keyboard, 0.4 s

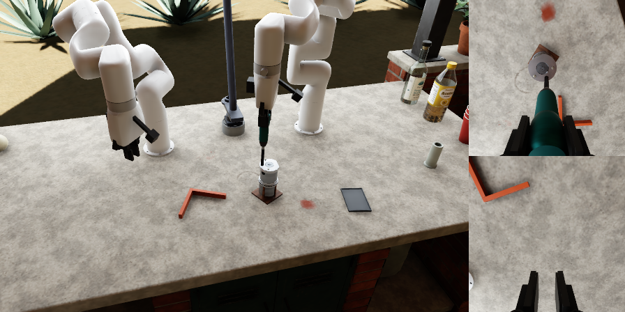R -297 660 891, 0 100 0, -50 0 -87, 17. L 96 607 997, 1 100 -2, -26 -1 -97, 34. Camera 930, 0 61 80, 100 0 0

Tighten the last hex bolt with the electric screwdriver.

L> d6 r17 w9 x34
